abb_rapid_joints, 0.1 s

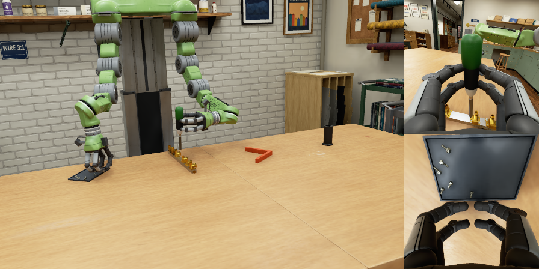R joints 19 20 18 57 43 -114 -123, 567 -338 782, 6 8 -99, -79 61 0, 8, tips 18 -12 130, 18 12 131, -18 12 130, -18 -12 130. L joints 8 -1 33 46 124 -106 28, 530 5 922, 17 -99 0, -98 -17 11, 21, tips 19 18 145, 18 -20 145, -18 -19 145, -18 18 145. Torso joints 727. Base. Camera 1921 -415 1242, -91 34 -25, 36 93 -5
T_ROB_R: MoveAbsJ [18.9,19.9,17.7,57.1,43.0,-113.6,-123.3], vmax, fine, tool0;
T_ROB_R: g_MoveTo 8.3;
T_ROB_R: Set_thumb [18.3,-12.4,130.3];
T_ROB_R: Set_index [18.4,12.0,130.7];
T_ROB_R: Set_middle [-18.4,12.2,130.5];
T_ROB_R: Set_ring [-18.4,-11.5,130.3];
T_ROB_L: MoveAbsJ [7.7,-1.0,33.1,46.3,123.8,-106.3,28.2], vmax, fine, tool0;
T_ROB_L: g_MoveTo 21.5;
T_ROB_L: Set_thumb [19.1,18.0,145.1];
T_ROB_L: Set_index [18.4,-19.5,145.1];
T_ROB_L: Set_middle [-18.4,-19.4,145.1];
T_ROB_L: Set_ring [-18.4,18.5,145.2];
Set_torso [727.2];
Set_base [0.0,0.0,0.0];

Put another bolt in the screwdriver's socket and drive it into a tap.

T_ROB_R: MoveAbsJ [18.9,19.6,17.8,57.4,43.0,-113.5,-123.1], vmax, fine, tool0;
T_ROB_R: g_MoveTo 8.5;
T_ROB_R: Set_index [18.4,12.1,130.1];
T_ROB_R: Set_middle [-18.4,11.6,130.6];
T_ROB_R: Set_ring [-18.4,-11.8,130.4];
T_ROB_L: MoveAbsJ [7.7,-1.0,33.1,46.4,123.9,-106.4,28.3], vmax, fine, tool0;
T_ROB_L: g_MoveTo 7.0;
T_ROB_L: Set_thumb [19.0,-12.9,128.0];
T_ROB_L: Set_index [17.4,24.5,117.1];
T_ROB_L: Set_middle [-19.4,23.3,118.2];
T_ROB_L: Set_ring [-19.4,-25.3,116.2];
Set_base [-0.1,-0.1,0.0];
